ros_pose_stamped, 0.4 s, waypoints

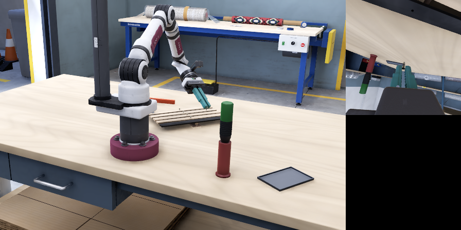R 322 -136 105, -46 -70 -55, 87 -49 -10, 6. Camera -1171 -719 600, 85 42 -32, 44 -90 2
pose: {position: {x: 0.3219, y: -0.1364, z: 0.1054}, orientation: {x: 0.746, y: 0.465, z: -0.432, w: 0.202}}
gripper: {position: 0.0061}

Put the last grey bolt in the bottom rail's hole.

pose: {position: {x: 0.3501, y: -0.0764, z: 0.0745}, orientation: {x: 0.670, y: 0.478, z: -0.478, w: 0.306}}
gripper: {position: 0.0000}
